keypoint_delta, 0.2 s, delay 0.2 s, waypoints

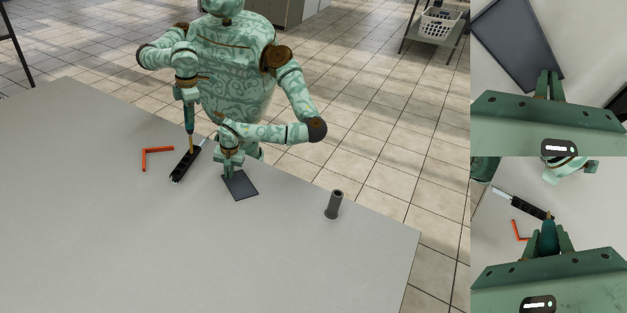R -138 585 925, 1 100 0, 38 0 -92, 32. L -2 847 924, 0 100 1, -96 0 28, 7. Base. Camera 866, 2 63 77, 100 -3 0

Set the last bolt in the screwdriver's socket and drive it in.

R500499500504500491496500509 L502500491496501498505501496 B500500500
